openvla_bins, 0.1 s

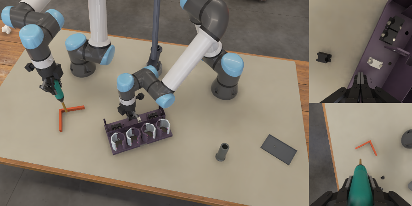R -413 -67 1177, 2 59 81, 27 -78 56, 36. L -126 70 1438, 0 58 81, 70 58 -42, 0. Camera 2011, 0 -59 -81

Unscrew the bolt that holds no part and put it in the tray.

128 128 128 128 128 128 79 128 128 128 128 128 128 0
